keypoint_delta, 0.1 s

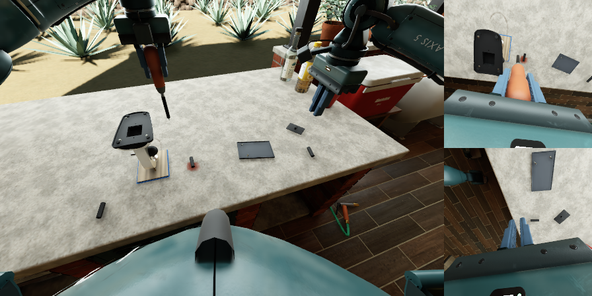R 253 256 382, -2 100 0, -21 0 98, 10. L -178 191 461, -1 100 -1, 98 1 20, 34. Base. Camera 539, 0 73 68, 100 0 0

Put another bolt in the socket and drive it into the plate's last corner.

R505494498506500496504500504 L482488507462500498534500498
